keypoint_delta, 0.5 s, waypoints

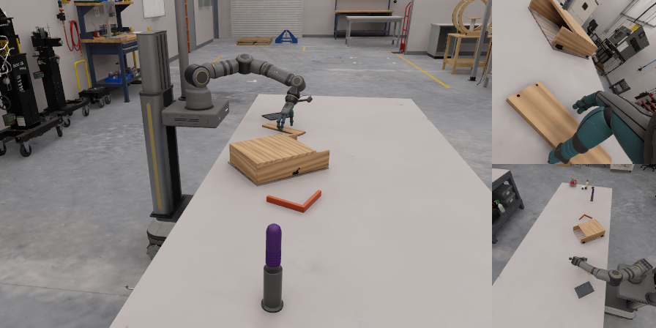R 191 582 1811, -1 100 0, -67 -1 -75, 76, tips 13 -5 105, 18 84 105, 3 84 105. Base. Camera 607, 0 40 92, 100 1 0

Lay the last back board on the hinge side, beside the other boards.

R499515500498499496504499503t500500500i500500500m500499500
